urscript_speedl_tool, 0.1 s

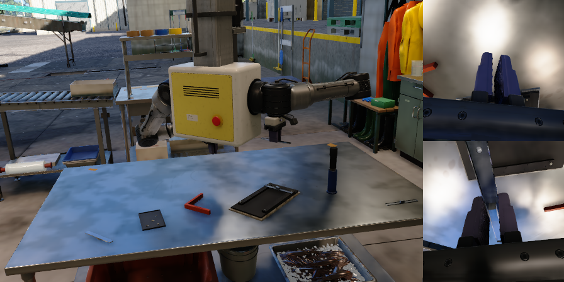R 252 534 1651, 0 100 0, -62 0 -79, 15. L -25 660 1887, 0 100 -1, 90 0 43, 8. Base. Camera 819, -2 31 95, 100 5 0

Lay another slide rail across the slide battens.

speedl(in_tool([0.000, 0.000, 0.000, 0.00, 0.00, 0.00]), a=5) # right
rq_move(254) # right
speedl(in_tool([0.000, 0.000, 0.000, 0.00, 0.00, 0.00]), a=5) # left
rq_move(231) # left
set_base([-0.094, 0.085, -0.16])
